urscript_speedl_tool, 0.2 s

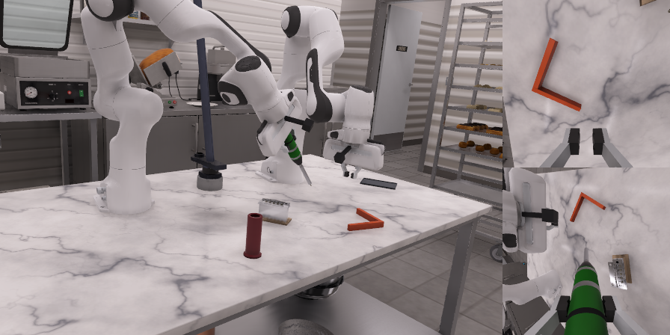R 128 232 1248, 49 78 39, -43 60 -68, 35. L 350 347 1368, -1 100 -1, -78 0 63, 14. Camera 1257, 2 25 97, 100 -6 0

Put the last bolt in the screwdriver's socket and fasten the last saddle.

speedl(in_tool([-0.079, -0.014, -0.021, -0.69, -0.17, 0.01]), a=5) # right
rq_move(254) # right
speedl(in_tool([-0.185, -0.104, 0.031, 0.00, -0.04, -0.57]), a=5) # left
rq_move(210) # left
